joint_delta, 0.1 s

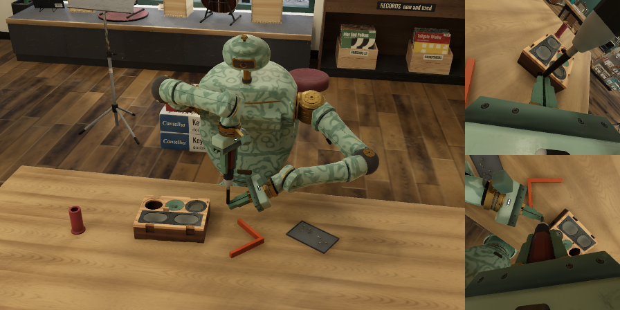R joints 137 4 -101 69 -98 114 -34, 562 3 247, 1 -1 -100, 86 -52 1, 31. L joints 86 45 -79 111 -93 33 -9, 554 13 98, 23 -87 -43, -85 -40 35, 2. Torso joints 161. Base. Camera 1923 235 1089, -85 -14 -50, -16 99 1

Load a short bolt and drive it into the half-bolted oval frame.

R496507507506502494530494 L517504478524399481551501 B500500500
